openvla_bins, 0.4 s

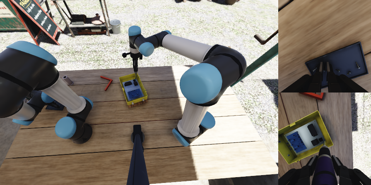R -29 -221 853, -1 50 87, 9 -86 50, 44. L -694 115 878, 0 50 87, -89 -39 22, 7. Camera 847, 0 -50 -87

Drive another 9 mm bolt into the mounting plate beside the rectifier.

126 128 128 128 128 128 104 128 128 128 128 128 128 26
